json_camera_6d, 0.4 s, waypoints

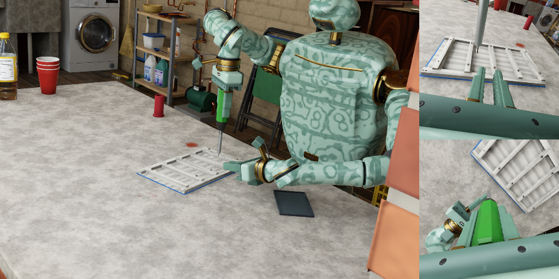R 39 -80 1475, -8 94 34, -34 -35 87, 31. L 60 76 1531, -69 -6 72, 72 -17 68, 15. Base. Camera 1415, 9 -94 -34
{"right": {"position": [0.039, -0.080, 1.475], "rotation": [-0.938, 0.043, -0.344, -0.337, -0.352, 0.874], "gripper": 0.031}, "left": {"position": [0.060, 0.076, 1.531], "rotation": [-0.081, -0.984, -0.159, 0.715, -0.168, 0.678], "gripper": 0.015}, "base": [0.000, 0.000, 0.000]}

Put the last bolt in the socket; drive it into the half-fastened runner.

{"right": {"position": [-0.041, -0.055, 1.462], "rotation": [-0.938, 0.041, -0.344, -0.336, -0.350, 0.874], "gripper": 0.021}, "left": {"position": [0.016, 0.082, 1.568], "rotation": [-0.318, -0.934, 0.164, 0.757, -0.146, 0.637], "gripper": 0.000}, "base": [0.000, 0.000, 0.000]}
